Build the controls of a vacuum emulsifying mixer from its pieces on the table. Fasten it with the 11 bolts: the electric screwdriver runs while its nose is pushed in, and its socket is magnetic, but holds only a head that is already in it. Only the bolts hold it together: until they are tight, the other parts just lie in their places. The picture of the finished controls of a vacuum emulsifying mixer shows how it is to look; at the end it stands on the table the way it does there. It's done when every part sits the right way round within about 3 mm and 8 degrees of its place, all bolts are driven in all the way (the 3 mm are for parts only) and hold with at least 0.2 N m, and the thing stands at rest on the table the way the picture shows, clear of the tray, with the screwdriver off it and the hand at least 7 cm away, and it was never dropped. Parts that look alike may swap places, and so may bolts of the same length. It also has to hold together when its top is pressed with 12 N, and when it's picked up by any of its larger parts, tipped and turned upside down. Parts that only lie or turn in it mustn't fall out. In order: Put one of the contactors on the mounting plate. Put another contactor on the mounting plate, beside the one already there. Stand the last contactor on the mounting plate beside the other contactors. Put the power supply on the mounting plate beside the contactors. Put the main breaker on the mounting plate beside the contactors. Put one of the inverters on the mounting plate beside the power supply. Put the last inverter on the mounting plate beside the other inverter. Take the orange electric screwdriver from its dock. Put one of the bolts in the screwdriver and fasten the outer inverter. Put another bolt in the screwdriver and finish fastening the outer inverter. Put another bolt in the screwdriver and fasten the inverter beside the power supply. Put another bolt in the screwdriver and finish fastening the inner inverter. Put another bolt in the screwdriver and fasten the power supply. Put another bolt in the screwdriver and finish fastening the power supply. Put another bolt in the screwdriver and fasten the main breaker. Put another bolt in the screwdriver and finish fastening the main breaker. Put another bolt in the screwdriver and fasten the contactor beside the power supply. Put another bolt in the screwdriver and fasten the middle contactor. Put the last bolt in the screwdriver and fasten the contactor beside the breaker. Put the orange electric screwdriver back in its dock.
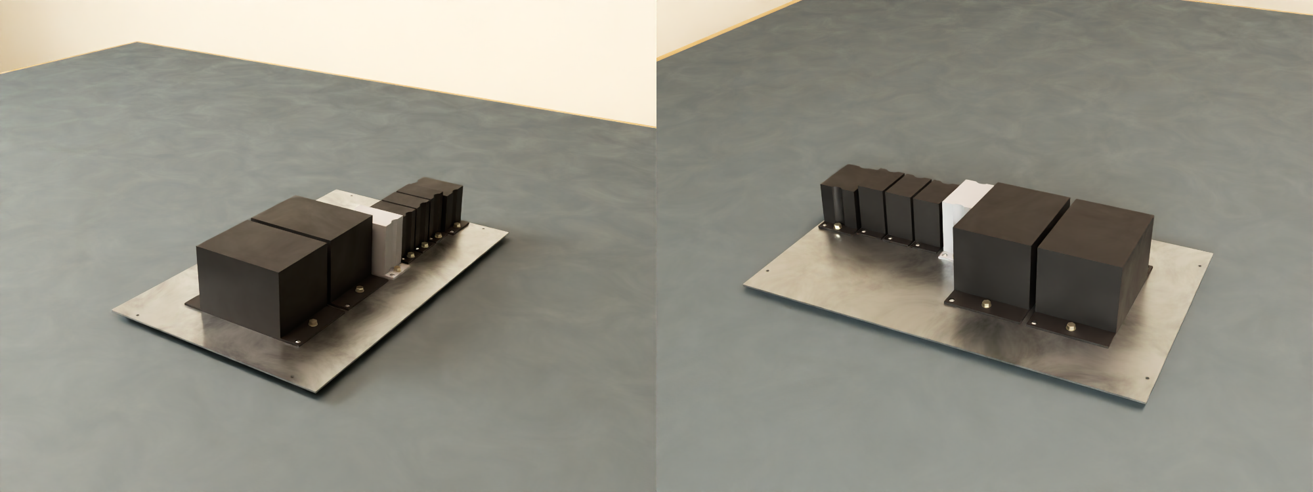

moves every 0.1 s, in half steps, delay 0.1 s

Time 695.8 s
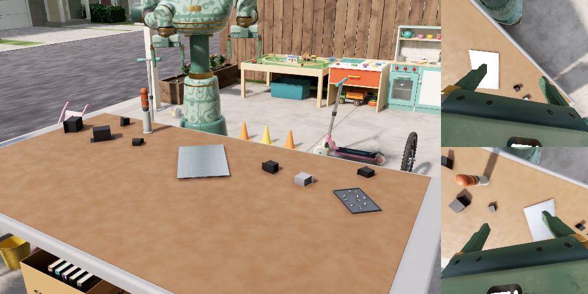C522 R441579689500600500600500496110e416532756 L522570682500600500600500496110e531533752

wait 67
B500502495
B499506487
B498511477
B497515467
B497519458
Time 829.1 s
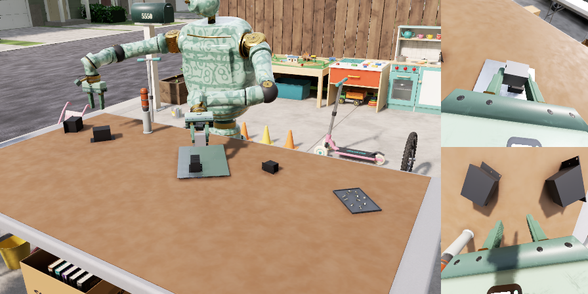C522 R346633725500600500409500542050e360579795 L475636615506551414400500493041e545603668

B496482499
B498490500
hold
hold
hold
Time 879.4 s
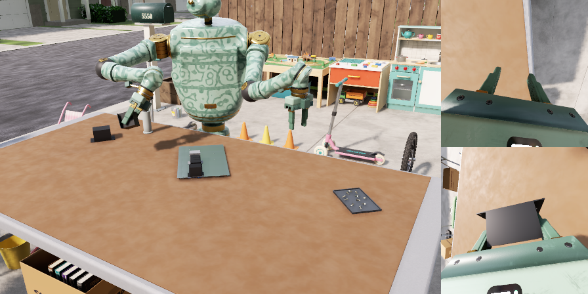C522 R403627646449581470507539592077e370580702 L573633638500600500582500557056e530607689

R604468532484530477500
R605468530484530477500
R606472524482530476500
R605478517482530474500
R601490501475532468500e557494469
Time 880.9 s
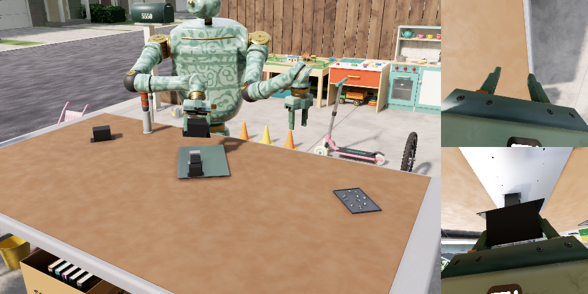C522 R473635632501575434599509512077e403594687 L573633638500600500582500557056e529607688

R512562494
R502566501497500496500
R498562504e503522512
R500548504
R503530504
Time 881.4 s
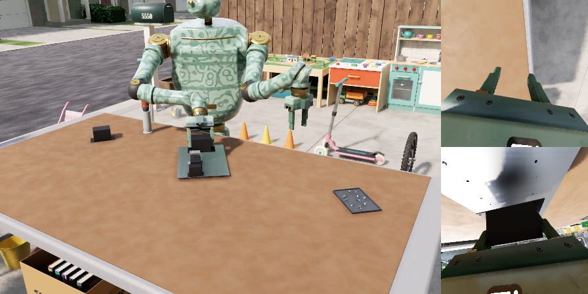C522 R476651630505572430600500508077e405603691 L573633638500600500582500557056e530607688

R503514504
hold
hold
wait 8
R500500500
R502504496
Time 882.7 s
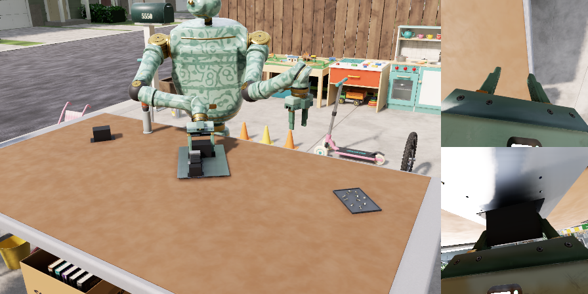C522 R476655630506572430600500508077e406604692 L573633638500600500582500557056e530607688

R502508496
R501508498
R499510502
R499508502
R501508503
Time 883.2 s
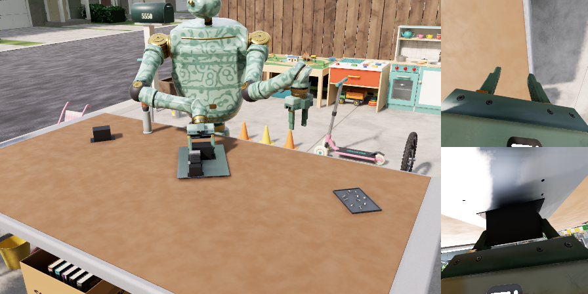C522 R476657629505571430600500508077e407605692 L573633638500600500582500557056e530607688

hold
R499506502
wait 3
R501504503
hold
hold
Re515580553
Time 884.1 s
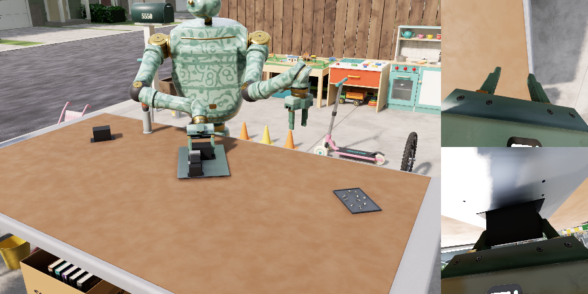C522 R476657629506571430600500508077e406605692 L573633638500600500582500557056e530607688

hold
hold
R492498498500500500500
L492498498
hold
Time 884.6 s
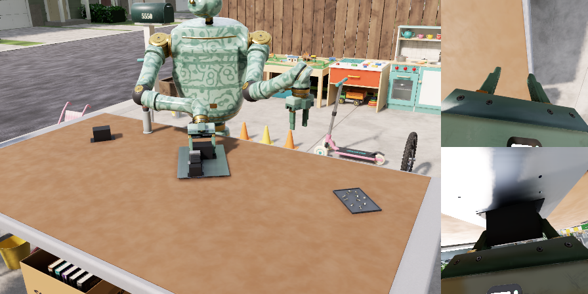C522 R477656628506571430600501509077e407611696 L574634638499600500582501557056e530607689

hold
hold
R494500499
hold
R495500502
R496500500
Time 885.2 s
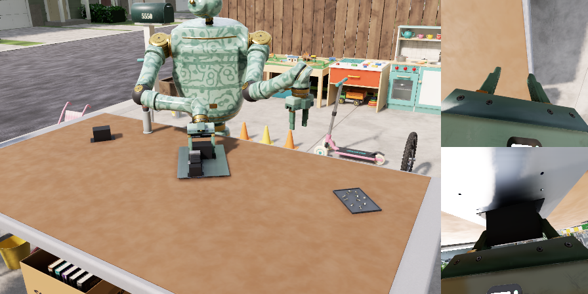C522 R477656628506571430600501509077e407611696 L573633639499600500582501557056e530607689

hold
hold
R494508504500500500500e496476485 L496498498
Re492454470
R495494497 L498494499
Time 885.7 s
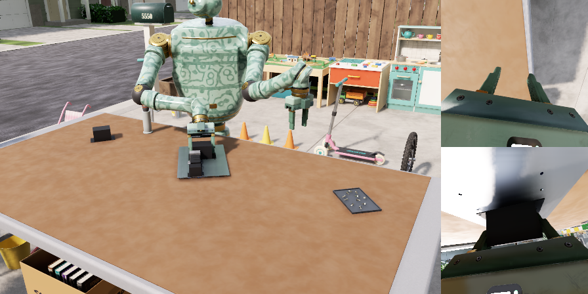C522 R477657629506571430600500508077e407609695 L573633639500600500582500557056e530608689

L503496504
hold
hold
R499500502
hold
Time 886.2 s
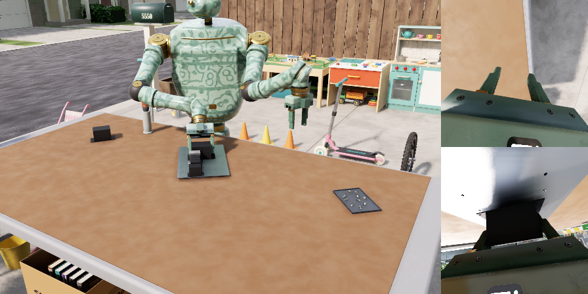C522 R476656628506571430600501508077e406605692 L573632638500600500582500557056e529607688

hold
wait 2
R500496500
R500496500500500500515
R499496502
R499498502
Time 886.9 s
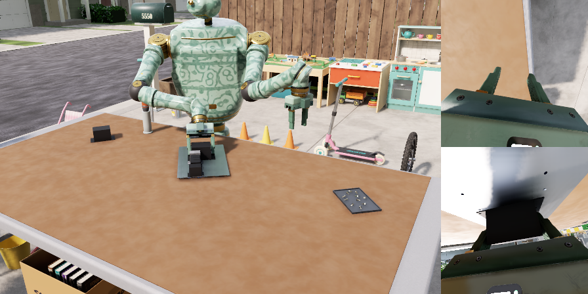C522 R476656628506571430600501508092e406604692 L573632638500600500582500557056e529607688

hold
hold
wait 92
Re500490496
Re501468485
R502498501e503450475
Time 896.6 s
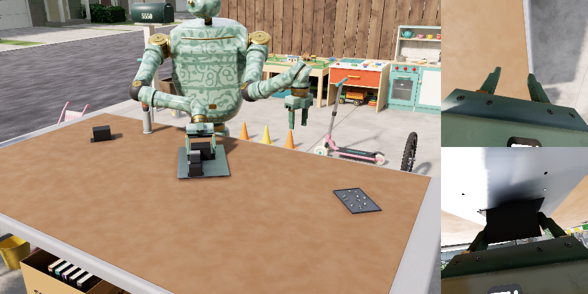C522 R476656628506571430600500508092e406604691 L573633638500600500582500557056e529607688

Re507442472
Re511440472
R499498502e514440476
R499498502e512456484
hold
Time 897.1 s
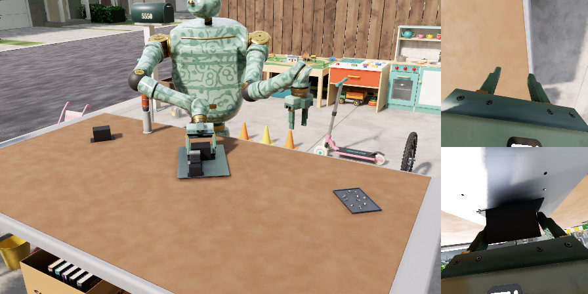C522 R476656628506571430600500508092e408590685 L573633638500600500582500557056e530607688

hold
hold
hold
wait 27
R499500502498500499510
R499500502501500498500
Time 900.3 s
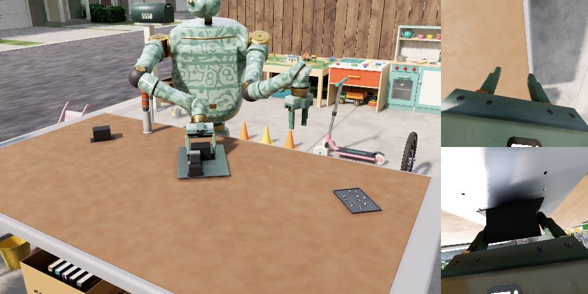C522 R476656628506571430600501508092e409587684 L573633638500600500582500557056e530607688

R500502500503500495500
R501500498503500495500
hold
R499498502
R499498502500500500460
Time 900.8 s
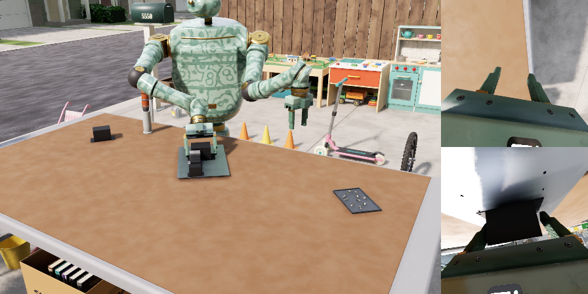C522 R476656628508572431600498508102e408588684 L573633638500600500582500557056e530607688

R499498502500500500460
R500498500500500500460
R500500500500500500490
R500500500500500500490
R500498500500500500490
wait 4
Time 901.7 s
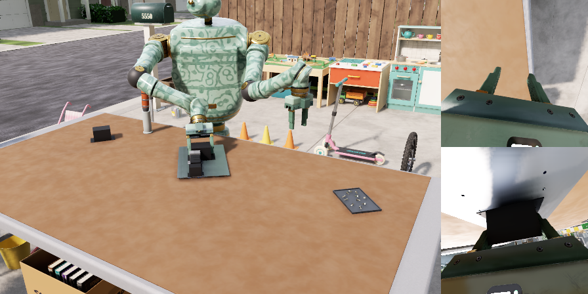C522 R476656628507572431600498508077e408588684 L573633638500600500582500557056e530607688

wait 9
R501496503
R502490505
R503488508497500501500
R505490509494502504500
R506494507495502502500
hold
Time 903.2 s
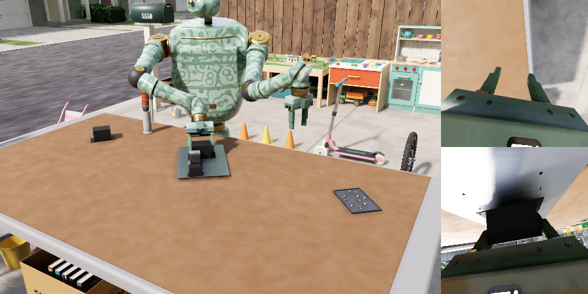C522 R477655629506570429600499508077e408587684 L573633638500600500582500557056e530607688

R501496503
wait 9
R499500502
R498504504
R496508503
R499508502
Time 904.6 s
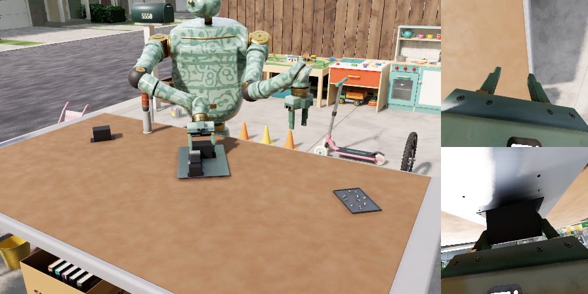C522 R477655630506570429600499508077e409588684 L573633638500600500582500557056e530607688

R499508502
R501508503
hold
hold
hold
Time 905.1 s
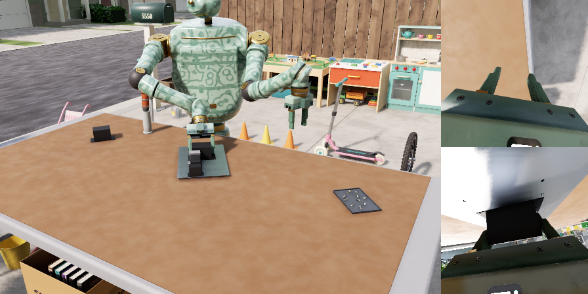C522 R476657629506570429600499508077e409589685 L573633638500600500582500557056e530607688

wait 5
Re481598544
hold
hold
hold
hold
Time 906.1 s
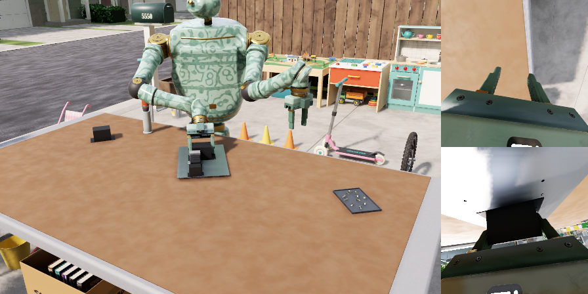C522 R476657629506570429600500508077e406601690 L573632638500600500582500557056e530607688

hold
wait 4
R501504503
R501502503500500500515
hold
R502498501
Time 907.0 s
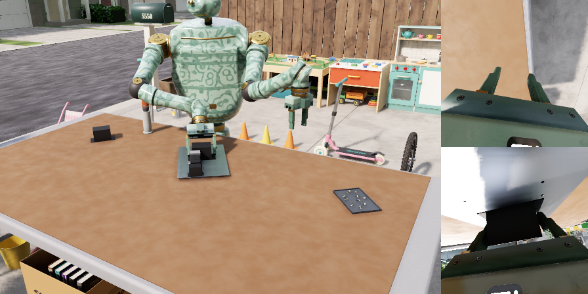C522 R476657630506570429600500508092e406601690 L573633638500600500582500557056e530607688

hold
hold
hold
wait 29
Re502482490
Re505460480
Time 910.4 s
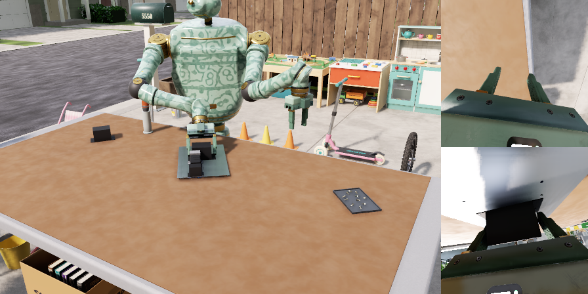C522 R477657630506570429600500508092e406601690 L573633638500600500582500557056e530607688

Re510446474
Re515442474
Re517446477
hold
hold
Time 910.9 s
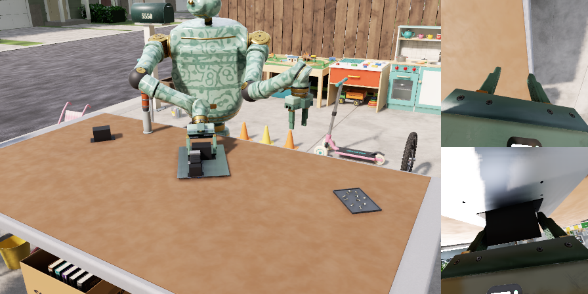C522 R477657630506569428600500508092e409589685 L573633638500600500582500557056e530607688

hold
hold
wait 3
R499490502e492514512 L499490502e492482498
R499476502e484530528 L499476502e485460499
R499460502e487528541 L499458502e486438502
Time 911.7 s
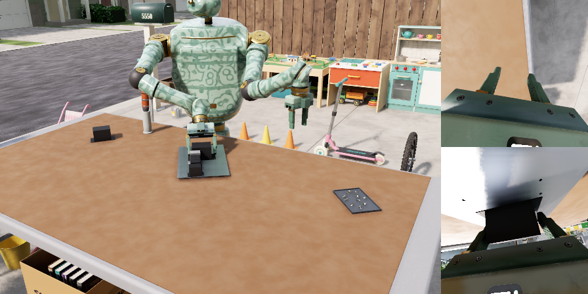C522 R477656630506570429600500508092e409589685 L573631638500600500582500557056e529606688

R499450502e494516546 L501448503498500499500e490428506
R500440500498500499500e501502549 L501440503e491416509
R499436502e506490552 L499436502e495408511
R497432501e514480555 L498430499e500402513
R500430500e521474559 L500430500e503400517
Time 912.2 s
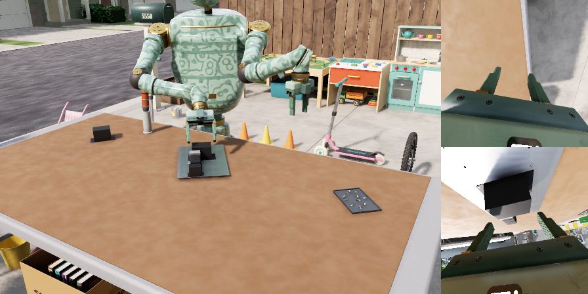C522 R477641630506570429600499508092e407592695 L573617639500600499582501557056e526587688

R499436502e526470561 L499436502e506402520
R501442503e532468564 L499442502e509408524
R499452502e538472564 L499452502e510420525
R500466500500500500500e540478565 L500464500e513434524
R499480502e540490561 L500478500e510450520
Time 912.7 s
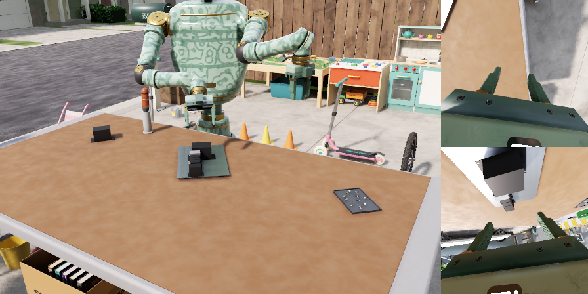C522 R477626630506570429600499508092e411590705 L573602638499600500582501557056e524565689

R499494502e535500552 L501492503500500500500e508470515
L499500502
hold
hold
hold
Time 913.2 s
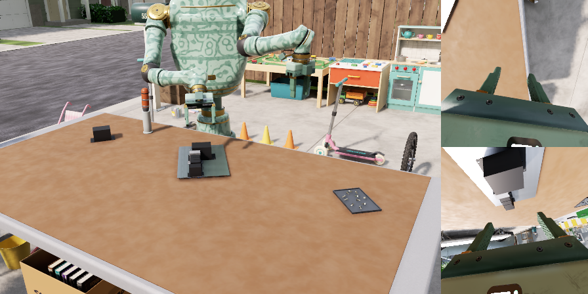C522 R477625630506570429600499508092e417590714 L573601638500600500582501557056e525559691

hold
hold
hold
hold
hold
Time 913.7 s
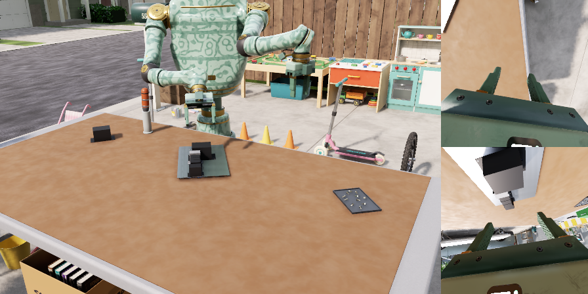C522 R477625630506570429600499508092e417590714 L573600638500600499582501557056e525559691

hold
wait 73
R502498501e485478480
Re471456462
Re470444455
Re476442458
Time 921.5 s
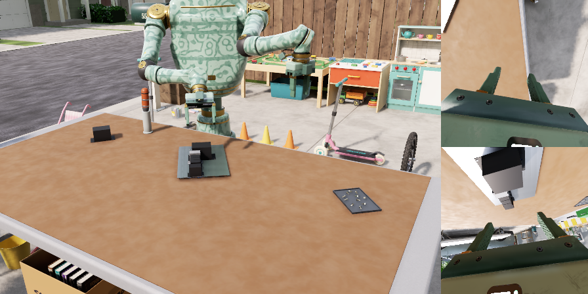C522 R477625630506570429600499508092e414586710 L573600638500600499582501557056e525559691

Re482438458
Re486436460
Re494434462
Re499434464
R499498502e506432468
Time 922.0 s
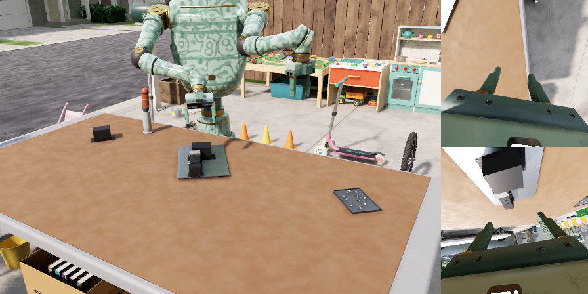C522 R477625630506570428600499508092e410570700 L573600638500600499582501557056e525559691

Re507446477
R499498502
hold
hold
hold
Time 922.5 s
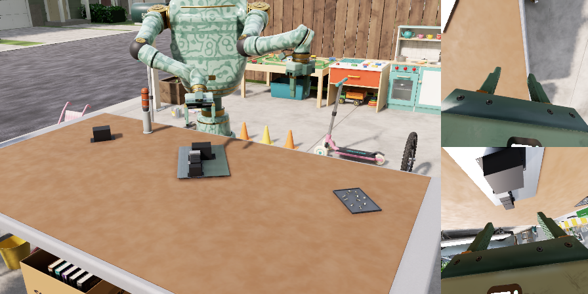C522 R476625630506570429600499508092e411560695 L573600638500600499582501557056e525559691

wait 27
R500498500500500500504
R493500506502500501500
R483502512505498503500
R465508523512496508500
R445512532519496511500e459478503
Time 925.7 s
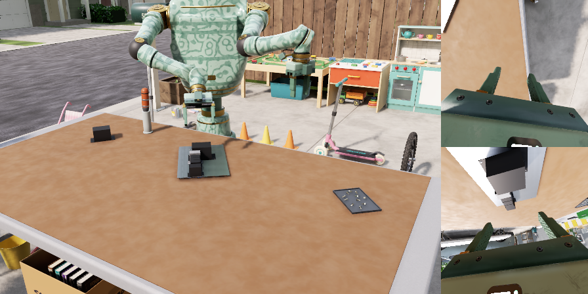C522 R475625631506571430600500508096e409559695 L573600638499600499582501557056e525559691

R427516543526494515500
R412518551532490517504
R404518558533488518500
R399516559536490517500e434466518
R398516560536490517500
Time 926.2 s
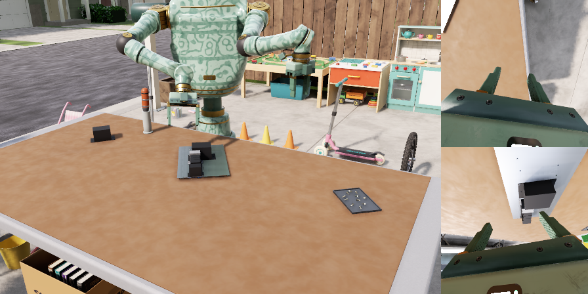C522 R456629642500585448598510517100e395553697 L573600638499600499582501557056e525558691

R398516560536488517500
R398516560537488515500
R398516560536488513500
R399516559531490510500e446482534
R398514560525494508505
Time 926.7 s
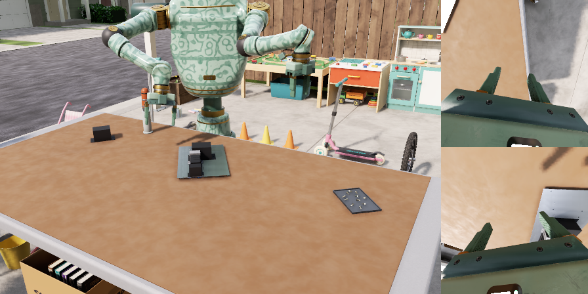C522 R430633657492597476594516531100e379547704 L573600638499600499582501557056e525558691

R398512560519498502500
R401510559514500498500
R402510558509502495497
R405510557506504496500
R404512558506504496500
